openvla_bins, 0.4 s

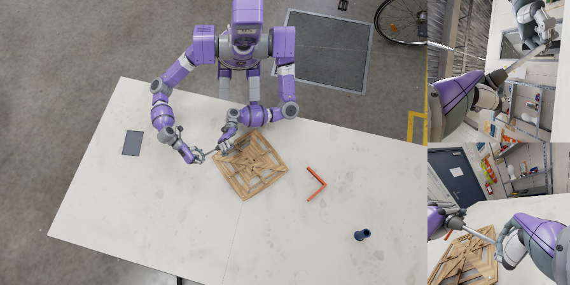R -46 69 1687, 82 10 56, 16 90 -40, 0, tips 18 41 106, 20 53 108, 7 45 65, -10 43 58. L 76 67 1587, 31 93 -18, 66 -8 74, 0, tips 35 -64 102, 20 -39 67, 5 -38 66, -10 -35 60. Base. Camera 1689, -3 -40 -92

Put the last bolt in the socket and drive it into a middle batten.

129 129 127 128 128 128 0 128 128 128 128 128 128 128 128 128 128 128 128 128 128 128 128 128 128 0 128 128 128 128 128 128 128 128 128 128 128 128 128 128 128
